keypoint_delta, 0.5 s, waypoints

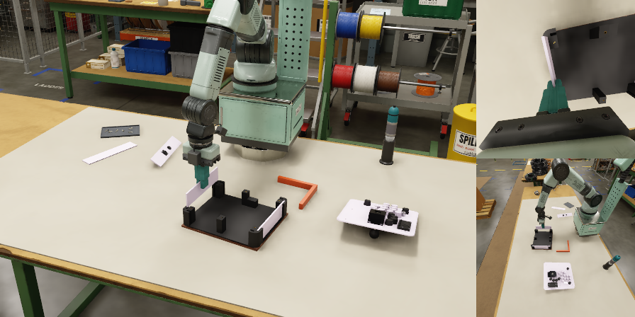R -100 736 1307, 1 100 1, 88 0 -47, 2. Camera 829, 0 45 89, 100 0 0

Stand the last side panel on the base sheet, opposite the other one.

R500504498504500498496500502
